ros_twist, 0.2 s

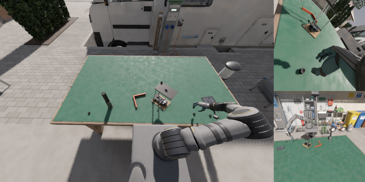R 339 -339 71, 1 1 -100, 74 67 1, 29, tips 12 18 104, 20 61 105, 5 61 106. Base. Head 1 55. Camera 11 159 785, 58 1 -82, 2 -100 0

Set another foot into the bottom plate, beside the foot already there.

twist: {linear: {x: -0.026, y: -0.037, z: -0.054}, angular: {x: 0.00, y: 0.00, z: 0.04}}
gripper: {position: 0.030}
thumb: {thumb_x: 0.000, thumb_y: 0.000, thumb_z: 0.000}
index: {index_x: 0.000, index_y: 0.000, index_z: 0.000}
middle: {middle_x: 0.000, middle_y: 0.000, middle_z: 0.000}
cmd_vel: {linear: {x: 0.000, y: 0.000}, angular: {z: 0.00}}
head: {pan: 0.00, tilt: 0.00}
